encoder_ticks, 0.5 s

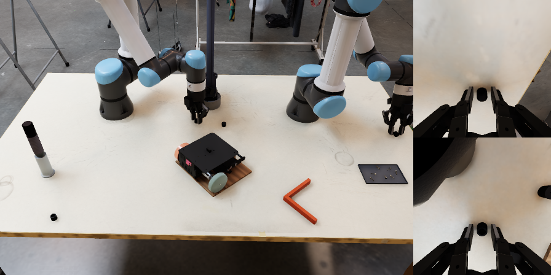R joints 57 3 142 144 90 -78, 138 -55 29, 0 -1 -100, 71 71 0, 33. L joints -103 2 145 142 71 -103, 202 773 27, 34 1 -94, 0 100 1, 32. Camera 1334 13 937, -76 -2 -65, -2 100 0
2698,2080,3659,3690,3074,1161,33,882,2068,3697,3668,2851,874,32

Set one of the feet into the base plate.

2698,2091,3663,3706,3074,1161,33,882,2068,3697,3668,2851,874,32
